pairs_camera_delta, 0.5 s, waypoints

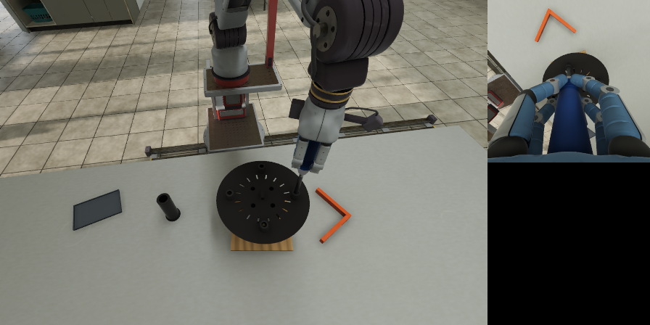R 130 -6 461, 0 63 78, -30 74 -60, 3, tips 19 -9 146, 18 10 146, -18 10 146, -18 -9 146. Base. Camera 672, -3 -62 -78

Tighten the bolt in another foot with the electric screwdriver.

position x=+2 y=+0 z=+0 rotation rx=+0.4 ry=+13.6 rz=+16.3 grip=-3 thumb thumb_x=-2 thumb_y=+16 thumb_z=-8 index index_x=+7 index_y=-27 index_z=-16 middle middle_x=+7 middle_y=-25 middle_z=-14 ring ring_x=+7 ring_y=+23 ring_z=-13 | base forward=+0 left=+0 turn_left=+0.0
